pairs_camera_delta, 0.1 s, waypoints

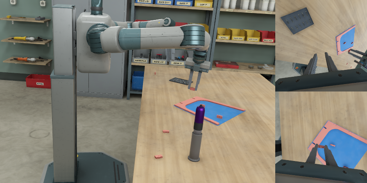R 314 -25 1709, -8 85 52, 95 23 -22, 28. L 222 -218 2026, 2 98 -18, 60 -16 -79, 34. Base. Camera 632, 6 -94 -33

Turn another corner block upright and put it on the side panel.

R: position x=+14 y=+46 z=-34 rotation rx=-10.8 ry=+6.6 rz=+2.1 grip=-28 | L: position x=-17 y=-7 z=+66 rotation rx=+6.6 ry=-11.7 rz=+2.7 | base forward=+0 left=+0 turn_left=+0.0
